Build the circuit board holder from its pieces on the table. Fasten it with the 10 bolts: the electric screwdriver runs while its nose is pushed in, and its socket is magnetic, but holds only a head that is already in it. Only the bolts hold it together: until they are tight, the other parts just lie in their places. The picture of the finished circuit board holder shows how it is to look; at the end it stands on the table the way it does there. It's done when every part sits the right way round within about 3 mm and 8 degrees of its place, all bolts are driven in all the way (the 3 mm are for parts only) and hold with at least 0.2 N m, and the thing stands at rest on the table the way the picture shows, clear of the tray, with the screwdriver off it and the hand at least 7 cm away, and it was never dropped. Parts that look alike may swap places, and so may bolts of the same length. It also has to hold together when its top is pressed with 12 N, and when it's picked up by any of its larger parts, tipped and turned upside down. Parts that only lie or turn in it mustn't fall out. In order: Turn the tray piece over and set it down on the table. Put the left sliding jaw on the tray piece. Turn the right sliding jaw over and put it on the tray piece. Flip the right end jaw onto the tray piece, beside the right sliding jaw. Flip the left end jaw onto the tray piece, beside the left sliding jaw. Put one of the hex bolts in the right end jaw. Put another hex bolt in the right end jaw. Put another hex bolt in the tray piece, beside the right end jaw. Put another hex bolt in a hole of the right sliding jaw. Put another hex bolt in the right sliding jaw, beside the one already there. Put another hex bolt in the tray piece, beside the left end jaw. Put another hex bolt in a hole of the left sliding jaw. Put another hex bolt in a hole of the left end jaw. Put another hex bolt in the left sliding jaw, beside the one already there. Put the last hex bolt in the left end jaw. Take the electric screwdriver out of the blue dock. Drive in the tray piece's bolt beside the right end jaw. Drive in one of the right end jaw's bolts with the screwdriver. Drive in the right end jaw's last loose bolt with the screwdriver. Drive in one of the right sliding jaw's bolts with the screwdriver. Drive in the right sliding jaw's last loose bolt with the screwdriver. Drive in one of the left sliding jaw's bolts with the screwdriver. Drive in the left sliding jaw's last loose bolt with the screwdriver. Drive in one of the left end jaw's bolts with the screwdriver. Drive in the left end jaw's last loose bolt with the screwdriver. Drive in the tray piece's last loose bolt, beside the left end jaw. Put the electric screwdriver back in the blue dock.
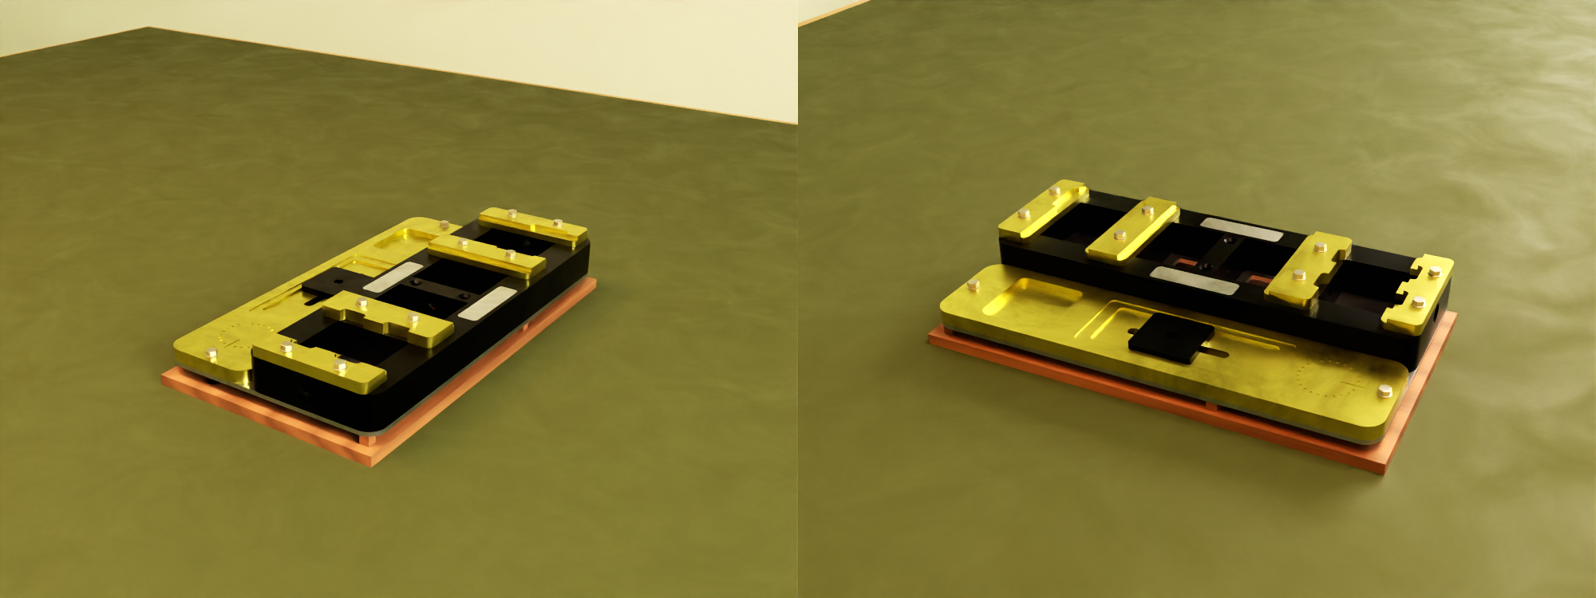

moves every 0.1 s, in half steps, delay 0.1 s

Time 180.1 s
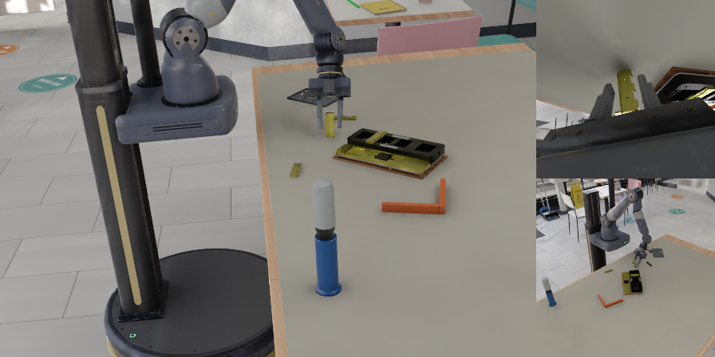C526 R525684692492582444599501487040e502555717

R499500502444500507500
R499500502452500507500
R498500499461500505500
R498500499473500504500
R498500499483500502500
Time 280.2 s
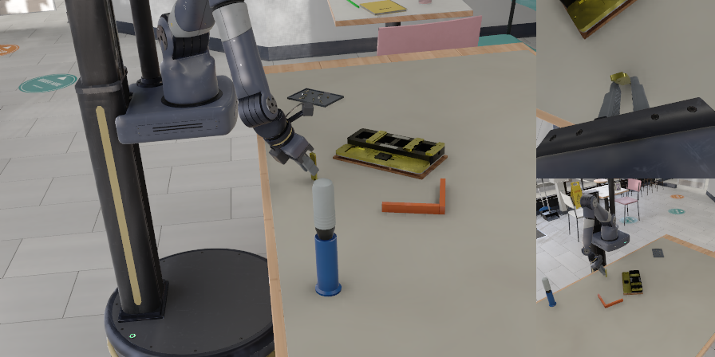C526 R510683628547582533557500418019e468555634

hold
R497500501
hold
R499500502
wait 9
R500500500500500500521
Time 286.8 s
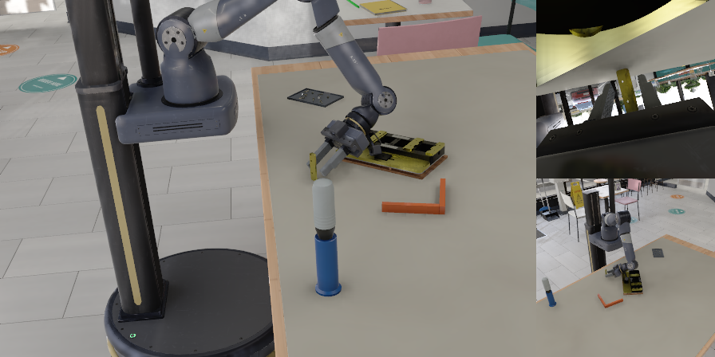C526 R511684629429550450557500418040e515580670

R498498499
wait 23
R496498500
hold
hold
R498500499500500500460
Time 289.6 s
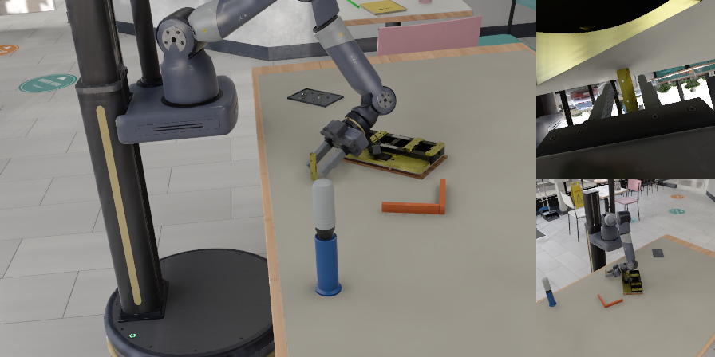C526 R511684629429550450557500418040e515579670

hold
hold
hold
hold
hold
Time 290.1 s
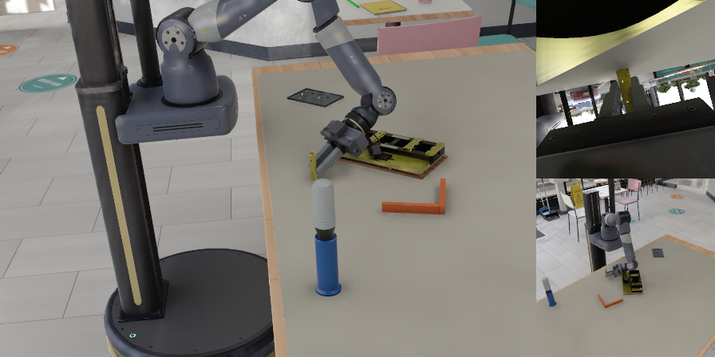C526 R511684629429550450557500418019e515579670

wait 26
R497494501
R497484501
R503470508505500496500
R511458519513498489500
R523456534524496476500
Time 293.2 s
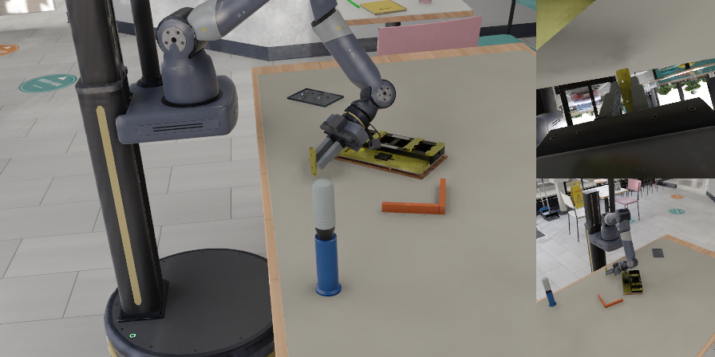C526 R512678631432555452558501419019e512572672

R534462551534494464500
R541470560541492456500
R542476562543490455500
R542482562543490455500
R544486563543490455500
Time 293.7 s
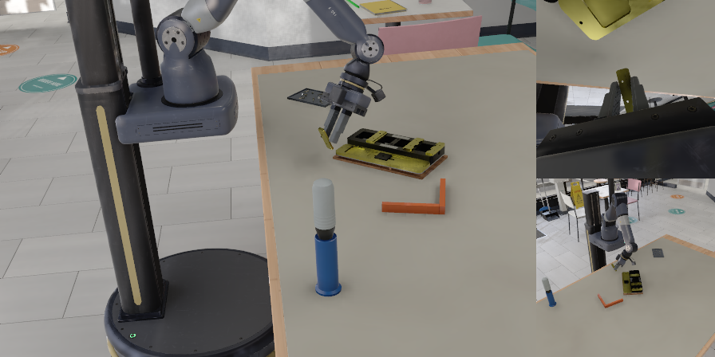C526 R523670647463589475566506425019e497550676

R542490562545490456500
R541492564545492456500
R540496561543492457500
R540500559543492457500
R537504555540492458500
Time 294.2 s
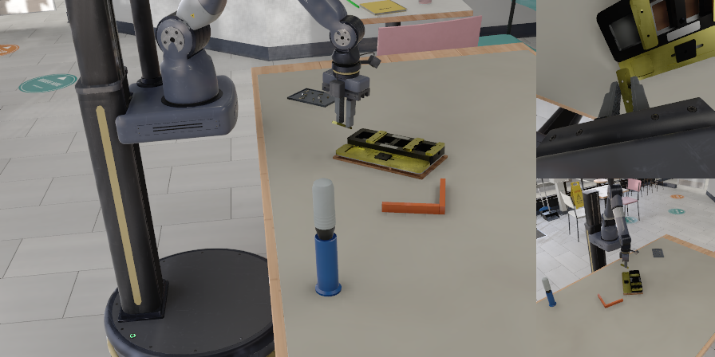C526 R534669664502599513575507434019e487542675

R535506550537492463500
R531514545533492467500
R526524541529494470500
R519526528521496477500
R509526514511498488500
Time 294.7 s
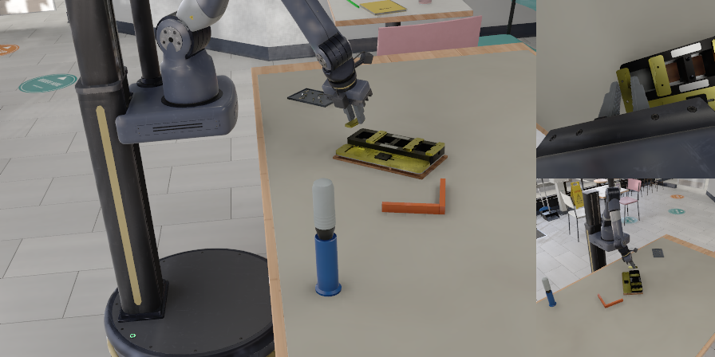C526 R542673676528588540580502440019e491547669

R502524505
R499518502
R497510501
R497504501
hold
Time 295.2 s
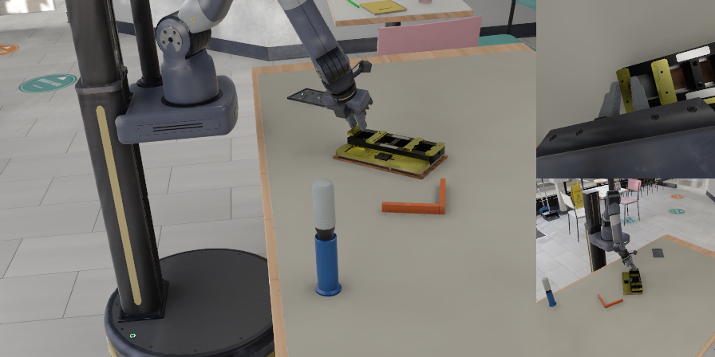C526 R542678676529586541581501441019e494550667

hold
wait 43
R500502500
R500504500498500499500
R500506500
R498504499499500497500
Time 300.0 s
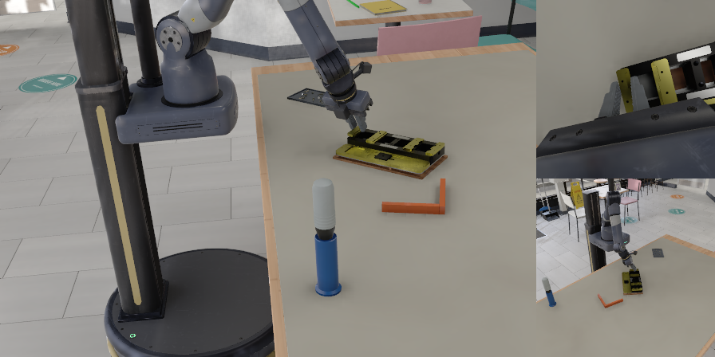C526 R543679676529587541581501441019e494551667

R498502499
R498502499
hold
R500502500
hold
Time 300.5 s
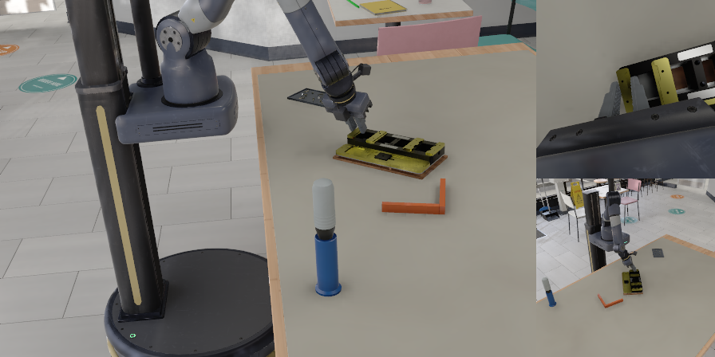C526 R543680676530586540581500441019e495551667

hold
R498502499
hold
hold
R499502502
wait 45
R498502499500500500515
R498502499500500500509
hold
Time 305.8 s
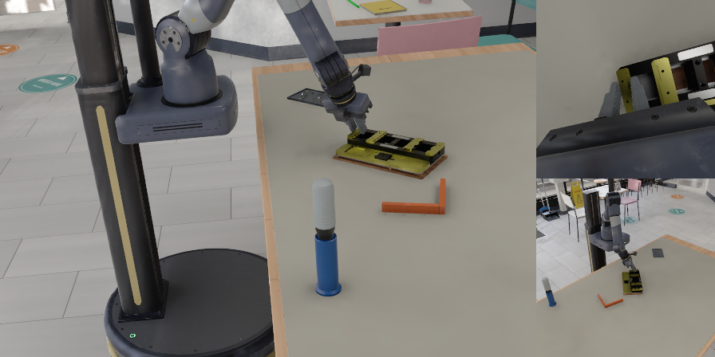C526 R542680676530586540581500441024e495552666

R499500502
hold
hold
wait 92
R498496499
R498490499
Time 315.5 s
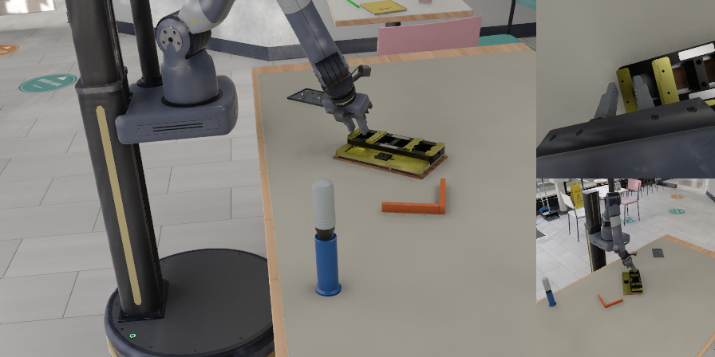C526 R542680676530586540581500441028e495552666

R498482504499500502489
R495468513494496504500
R492458529487490507500
R484464557477482515500
R478478581468476522500
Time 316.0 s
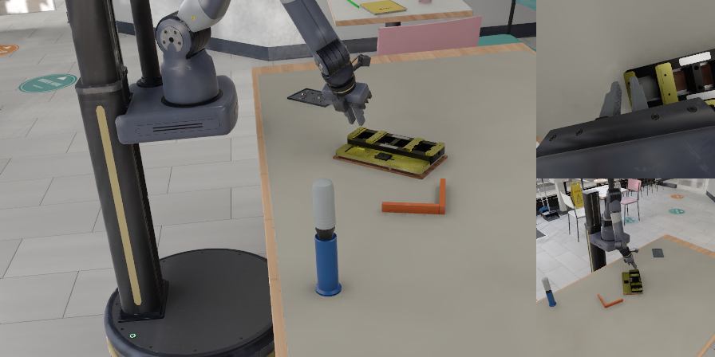C526 R541673681524590535584499445017e490544676

R477486589462472521500
R476492586460470520500
R476496586460472517500
R474498590456470516500
R474502590455470513500
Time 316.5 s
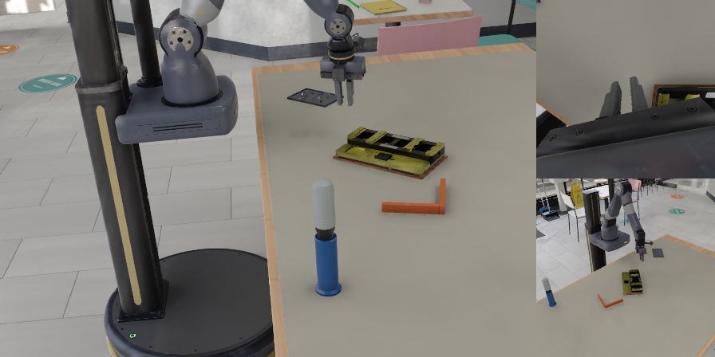C526 R535670705501600503595499470017e489540703

R475504593454470510500
R476506591455472508500
R476508591454472506500
R476510586456470502500
R476512586455470499500
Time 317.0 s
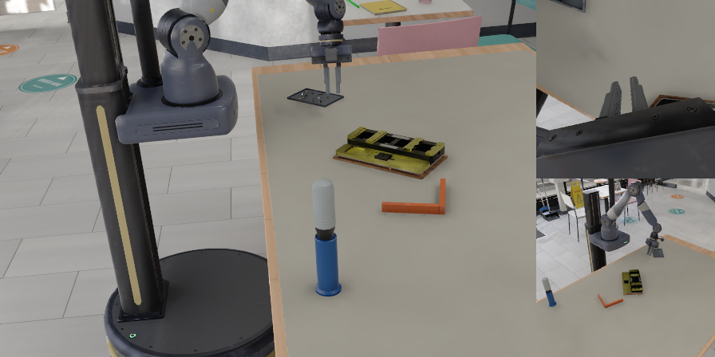C526 R528672731499591459600500498017e488549733

R476516586456472498500
R476520586457472496500
R477526576463474494500
R479530563468478492500
R486530540479486493500
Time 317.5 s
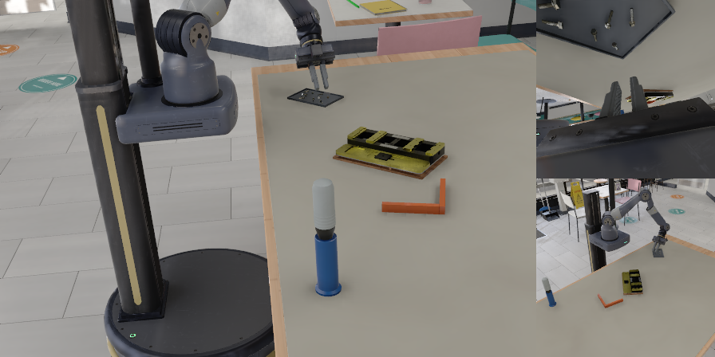C526 R522678754518568429597500524017e482568760

R493528521490492497500
R498522508496496500500
R499514502
R499506497
hold
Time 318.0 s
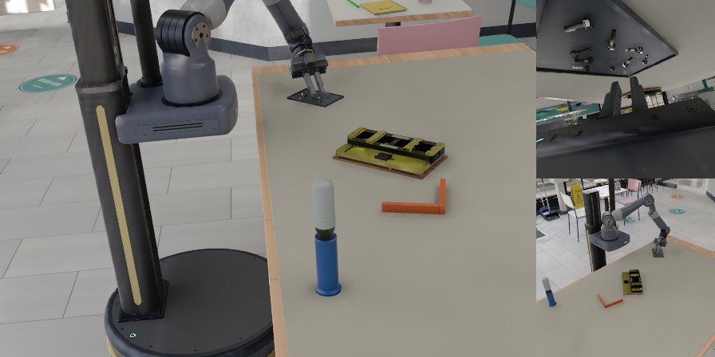C526 R521684758523562425596500530017e481576765

hold
hold
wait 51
R499500497500500500494
R503504495
R505506489
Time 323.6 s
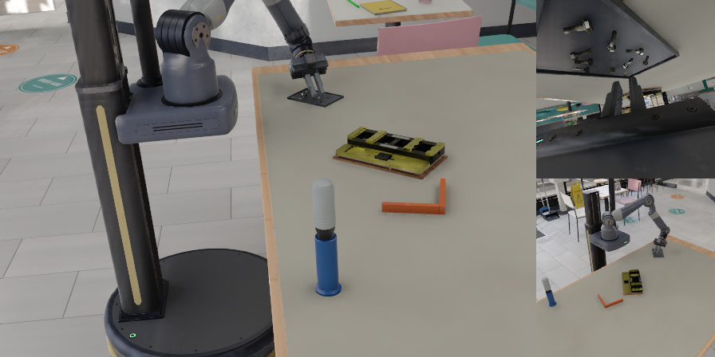C526 R521684758523562425596500530011e482576765

R505506489
R505506491
R503508495
R501508498
R501506498
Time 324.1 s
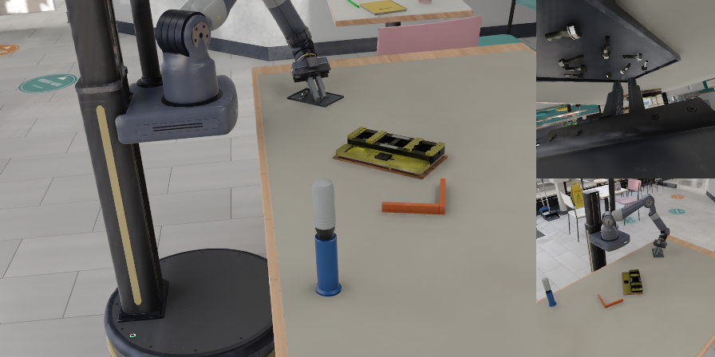C526 R522686756523562425596500530011e483577765

R499504497
hold
R498502499
hold
hold
R499500497502500501489
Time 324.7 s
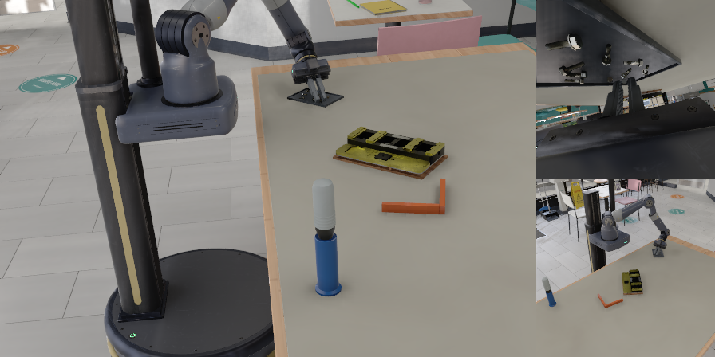C526 R522687756523562425596500530011e483578765

hold
hold
hold
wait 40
R498494499
R499486497
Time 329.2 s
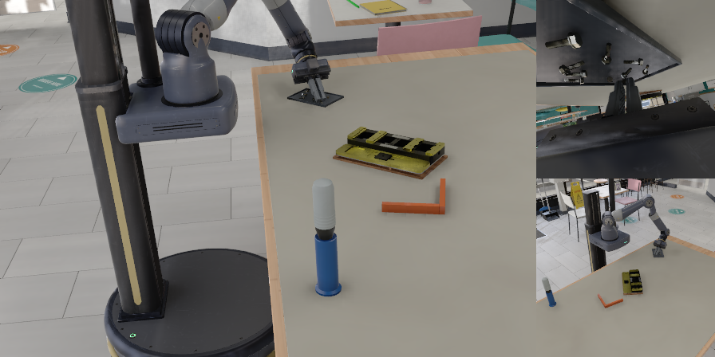C526 R522687756523562425596500530006e483578764

R506474488504504497500
R516464470510510494500
R528462449518516491500
R538466430524520488500
R545470417528524485500
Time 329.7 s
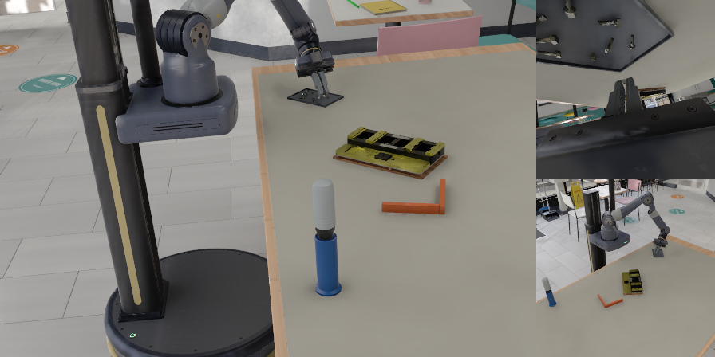C526 R527680748520569430598493521006e487565753

R547476414530526486500
R546480416530526486500
R546482416530526486500
R547484414531526484500
R545486413529526483500
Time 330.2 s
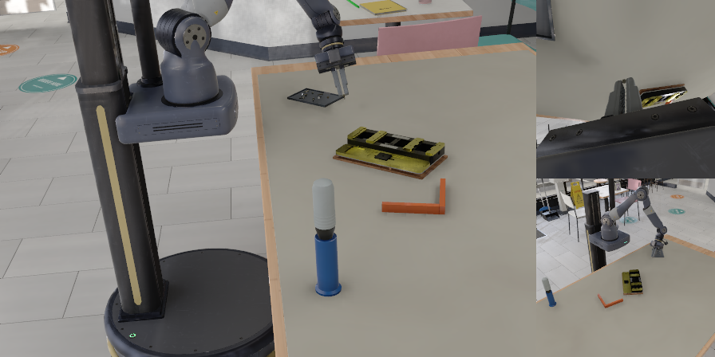C526 R540674725514584448597478492006e493552729

R544486415528524485500
R547486414530524486500
R548488415531526484500
R549490413531526484500
R547492414530526486500
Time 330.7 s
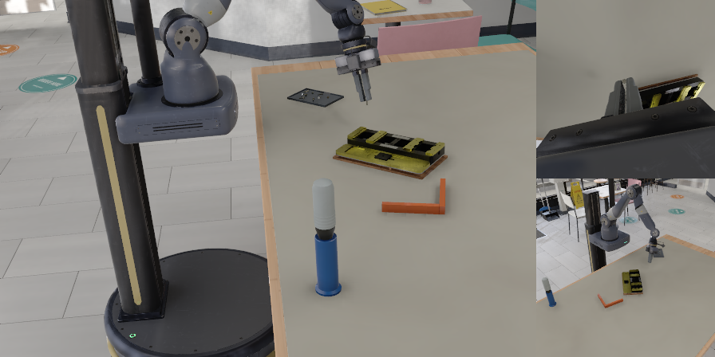C526 R554671701517594470588472461006e496546707

R546492416528526485500
R547492414529526483500
R548492412531526484500
R548494410531526484500
R548496410531526484500
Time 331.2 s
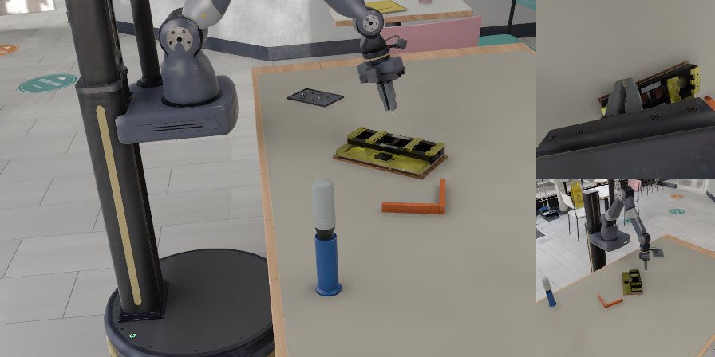C526 R567669678525597493571477433006e498549686

R546498411531526484500
R548500412531526484500
R547504414531526484500
R545506417528524485500
R538508430524522488500
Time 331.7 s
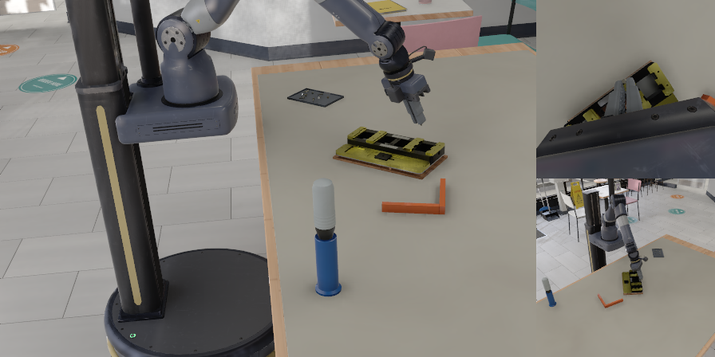C526 R581670653539591513549491413006e502559667

R527514448519516489500
R516518468511510492500
R507518486505506496500
R502514496
R498512499
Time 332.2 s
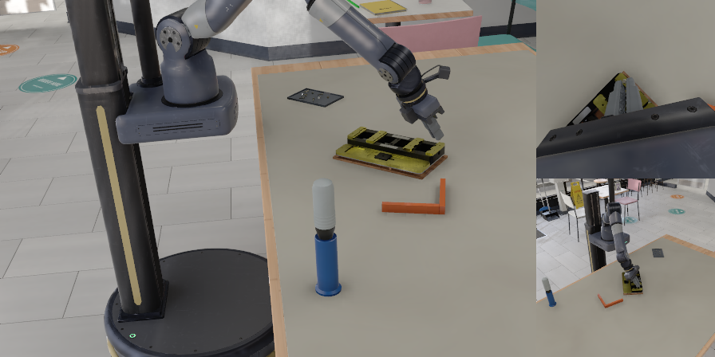C526 R587674643546586519539499408006e504566660

R497506501
hold
hold
hold
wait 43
R499502502
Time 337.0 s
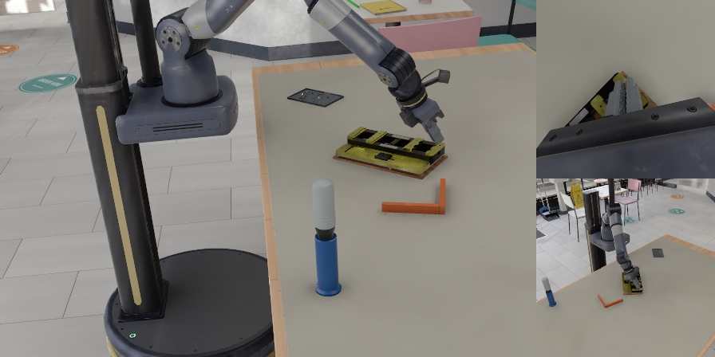C526 R587676643546587519539499408006e504567660

R498504504
R498504504
R497502501
R497502501
hold
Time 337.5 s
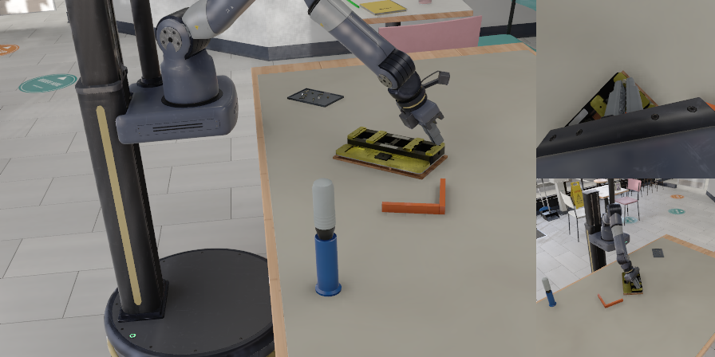C526 R586677643546587519539499408006e505568660

R497500501
R498500499
R498500499
R499500502
R499502502
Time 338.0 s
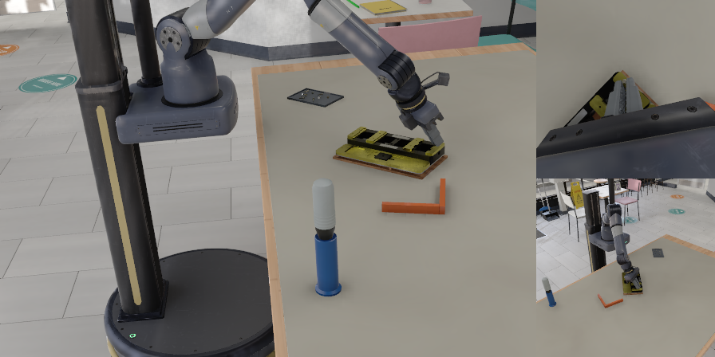C526 R586678643546587519539499408006e505568660

hold
R498500499
hold
R497500501
R497500501
hold
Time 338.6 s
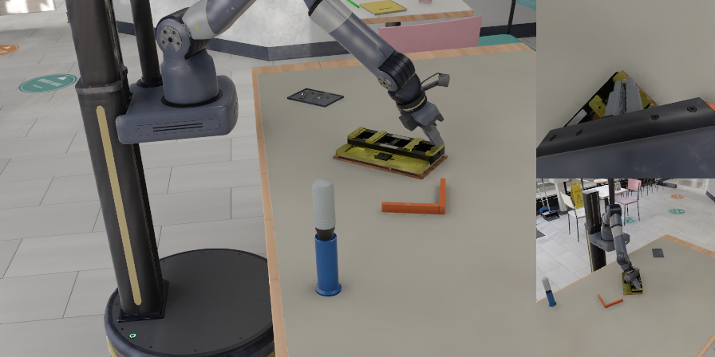C526 R586678643546587519539499408006e505568660

hold
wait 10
R500500500500500500514
R500500500500500500507
R497498501
hold
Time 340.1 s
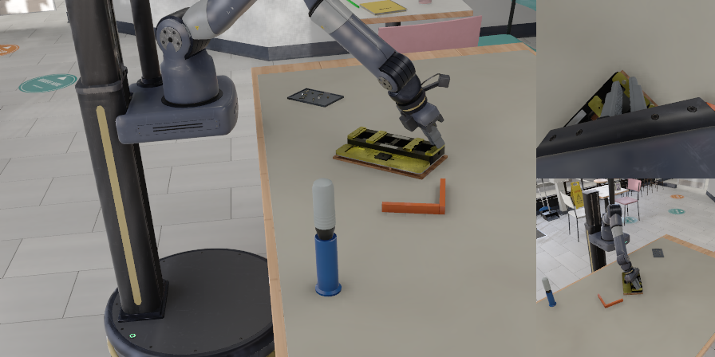C526 R587679643546587519539499408013e505568660

hold
hold
hold
hold
hold
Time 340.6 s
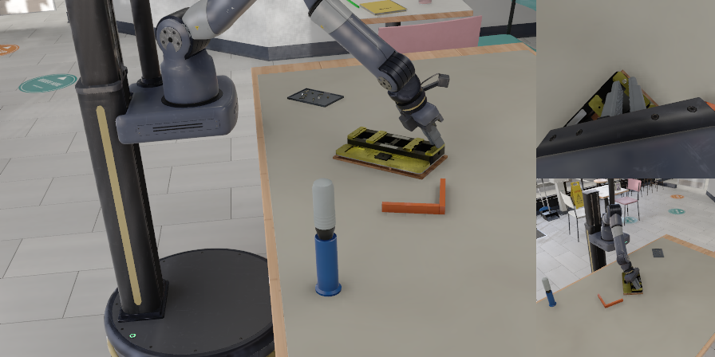C526 R586678643546587519539499408013e505568660

hold
hold
hold
hold
hold
